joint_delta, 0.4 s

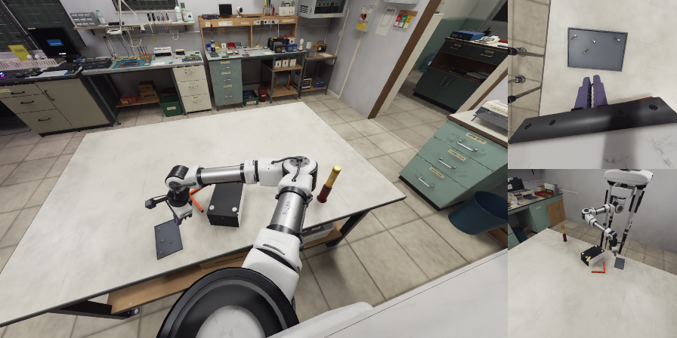R joints 46 84 -102 118 -91 66 -46, 632 165 99, -7 31 -95, 90 43 8, 6. Torso joints 689. Base. Head -17 47. Camera 246 -24 721, 66 -20 -73, -29 -96 0

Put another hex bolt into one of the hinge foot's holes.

R641409565372698514250494 E501500
